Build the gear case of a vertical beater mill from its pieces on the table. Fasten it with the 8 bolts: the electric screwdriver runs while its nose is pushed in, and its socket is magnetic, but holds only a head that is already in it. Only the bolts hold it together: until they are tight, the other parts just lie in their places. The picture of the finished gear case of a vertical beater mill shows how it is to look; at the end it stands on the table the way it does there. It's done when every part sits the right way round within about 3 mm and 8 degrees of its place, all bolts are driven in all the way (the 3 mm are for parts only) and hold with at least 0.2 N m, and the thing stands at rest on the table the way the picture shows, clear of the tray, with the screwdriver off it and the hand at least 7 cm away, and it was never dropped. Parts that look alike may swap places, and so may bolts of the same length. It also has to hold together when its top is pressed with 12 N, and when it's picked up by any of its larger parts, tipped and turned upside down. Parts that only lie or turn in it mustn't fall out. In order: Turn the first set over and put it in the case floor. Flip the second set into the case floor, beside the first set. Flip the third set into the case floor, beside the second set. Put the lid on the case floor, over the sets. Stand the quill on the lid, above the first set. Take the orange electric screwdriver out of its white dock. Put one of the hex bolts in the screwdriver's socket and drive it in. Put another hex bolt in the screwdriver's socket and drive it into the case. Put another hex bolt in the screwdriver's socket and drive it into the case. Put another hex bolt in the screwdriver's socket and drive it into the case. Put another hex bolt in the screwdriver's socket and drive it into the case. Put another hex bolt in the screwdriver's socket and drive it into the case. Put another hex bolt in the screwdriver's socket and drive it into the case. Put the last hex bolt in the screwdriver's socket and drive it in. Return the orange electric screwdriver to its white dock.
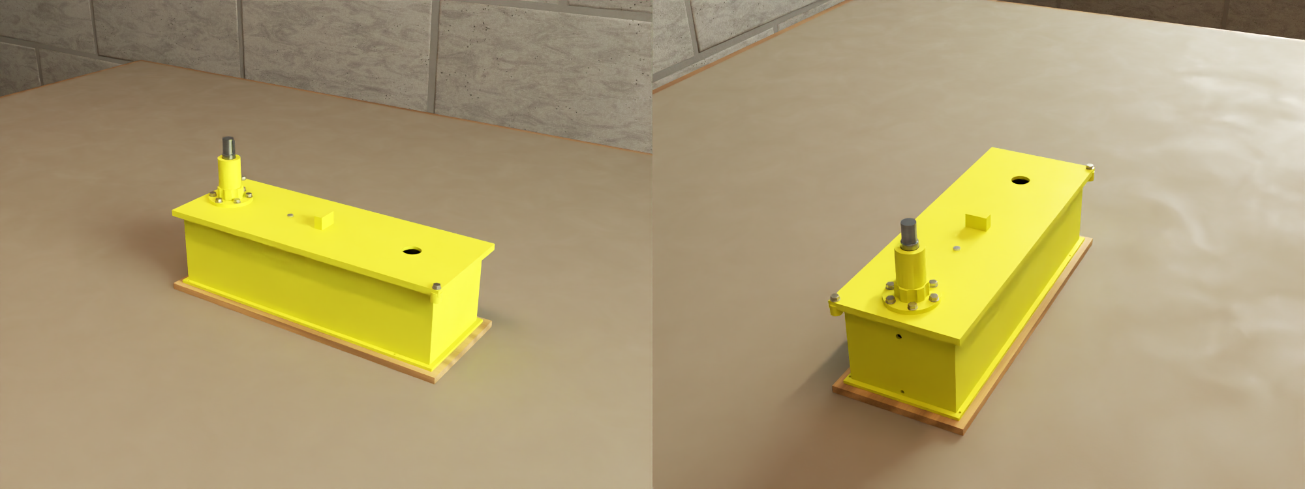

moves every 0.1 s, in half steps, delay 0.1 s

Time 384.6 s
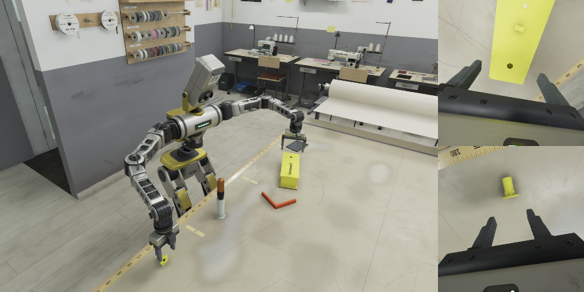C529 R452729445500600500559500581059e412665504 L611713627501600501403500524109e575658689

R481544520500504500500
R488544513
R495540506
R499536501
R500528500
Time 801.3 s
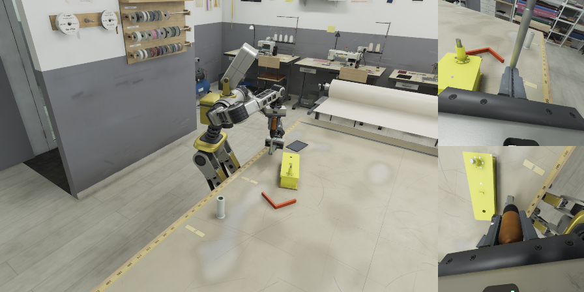C529 R576671614499600501401499483033e525630566 L576711614464521409407501537001e599699737

R500498503500462500500
R501500501500486500500
hold
R500498500
hold
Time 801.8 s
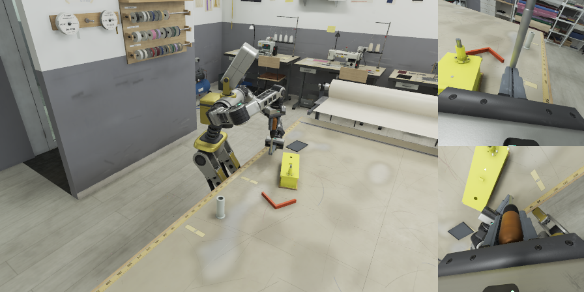C529 R577671614499600500412499452033e526631566 L576712614464521409407501537001e599699737

hold
hold
hold
hold
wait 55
L500500500500500500514
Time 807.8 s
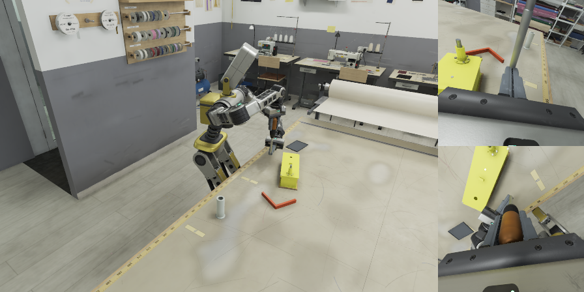C529 R577671614499600500412499452033e525631566 L576711614464521409407501537001e599699737

L500500500500500500507
L502500504500500500508
R501494499 L505500513
R504486496 L511498524500500500524
R518482484 L514494532501500496500
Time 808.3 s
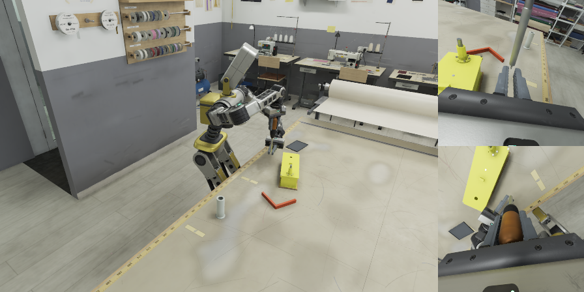C529 R577670614499600501412500452033e525631566 L578711617464521409407501537035e599699739

R536484471 L517490538504500493532
R552490456499500501500 L517488543507502487500
R563496444 L517488549511506480519
R570500437499500501500e529500516 L519484562515510470500
R573502434496500502500 L525478576520512461509
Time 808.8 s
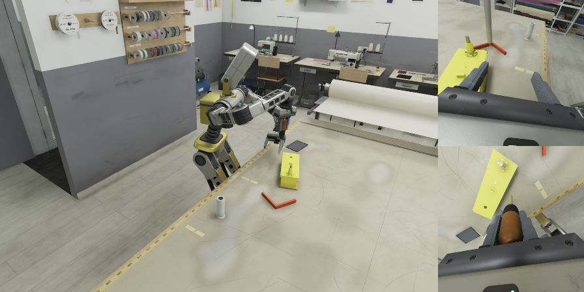C529 R592668601498600500412498452033e531632569 L582708630465534413410513541084e602689750

R570508443494500503500 L529476588524514457500
R565520454493500504500 L534476595526518455508
R552534472490500507500 L535478599528522455500
R537546490489500509500 L534478601528524455507e490434551
R521552501489500509500 L536476602528526458500
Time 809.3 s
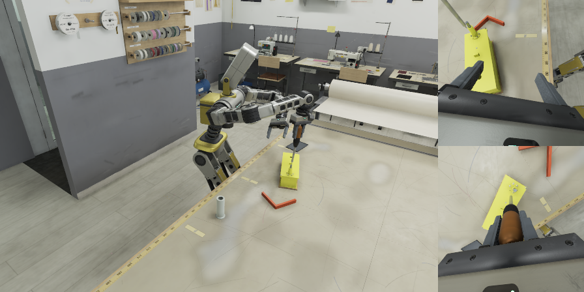C529 R606674591492600494413491452033e541633575 L590703653472564428425533558108e603674763

R510548501490500507500 L537476604530528460500
R503534500493500504500 L536476602531532464500
R500520500497500503500 L534478604533534465500
R500508500499500501500 L536476605534534466500
L536476605534536469500
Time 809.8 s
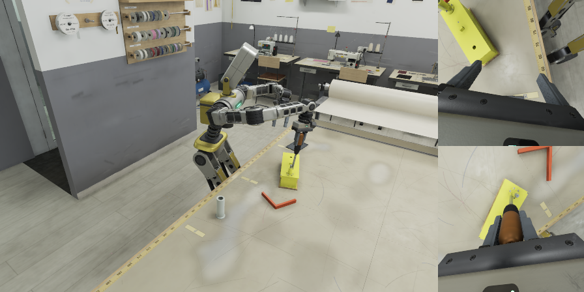C529 R608684591487599488413483453033e546637578 L599696681484588456457534584108e598661774

L537474604535536472500
L538472602536536476500
L534474595536536479500e486476515
Re500498503 L529478585532532483500
L522482564524524489500e490490510
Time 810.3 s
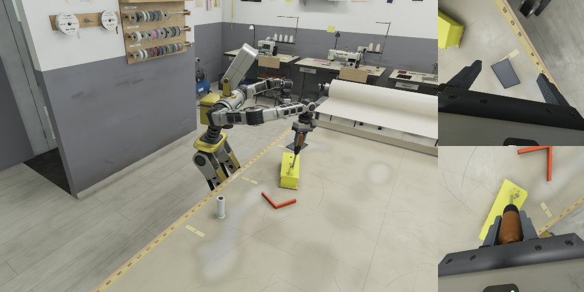C529 R608684591487598488413483453033e546638578 L609690708497599490493510599108e594655780

L514486541515516492500
L508496521508508497500
hold
L499500501
hold
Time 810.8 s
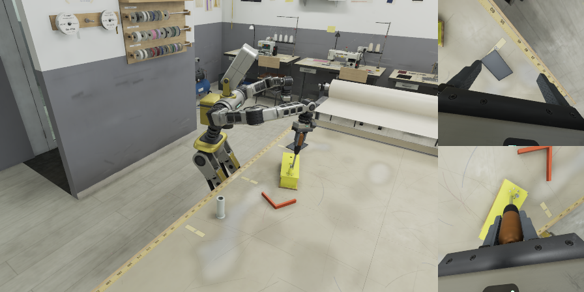C529 R608684591487598488413483453033e546637578 L611687716501600499503501600108e592653782

hold
hold
hold
hold
hold
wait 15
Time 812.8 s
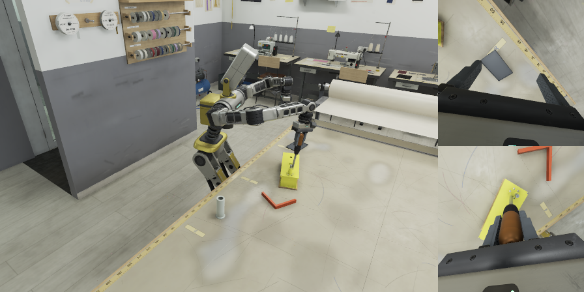C529 R608684591487598488413483453033e546637578 L611687716500600499503501600108e592653782

hold
hold
hold
hold
hold
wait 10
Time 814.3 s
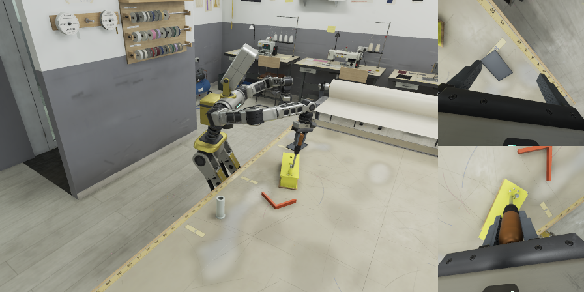C529 R608684591487598488413483453033e546637578 L611687716500600499503501600108e592653782

hold
hold
hold
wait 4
R500502500
R497506500
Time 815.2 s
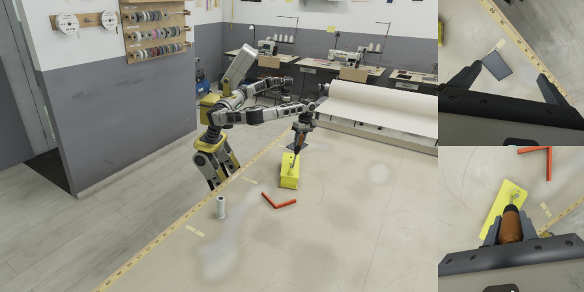C529 R608684591488598488413483453033e546638578 L611687716500600499503501600108e592653782

R497508500
R500508500
R501506501
R501504501
R501504501
